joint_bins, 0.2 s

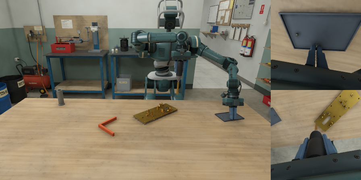R joints 108 10 -94 75 -73 94 -117, 488 1 1049, 1 0 -100, 5 -100 0, 37. L joints 63 46 -75 71 64 -62 28, 604 334 779, 34 1 -94, -1 100 0, 6. Torso joints 359. Base. Camera 1585 -283 1347, -93 1 -37, 0 100 0

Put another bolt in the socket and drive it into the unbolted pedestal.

128 128 128 128 128 128 128 63 129 126 128 124 133 122 124 18 128 128 128 128
